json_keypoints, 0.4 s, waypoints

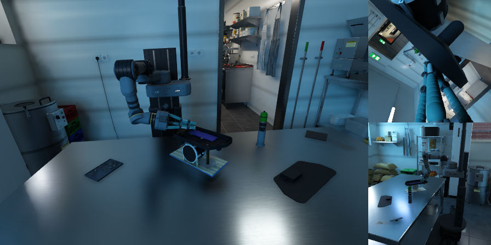R 436 179 146, 2 97 -24, 0 -24 -97, 12. Base. Camera 1294 107 512, -93 3 -37, 5 100 -5
{"arm": {"points": [433.8, 62.3, 174.6, 436.0, 182.6, 161.5, 435.9, 175.0, 130.6]}, "base": [0.0, 0.0, 0.000]}

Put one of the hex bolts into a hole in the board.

{"arm": {"points": [433.8, 62.0, 172.8, 436.0, 181.8, 157.5, 435.9, 175.2, 130.9]}, "base": [0.0, 0.2, 0.000]}
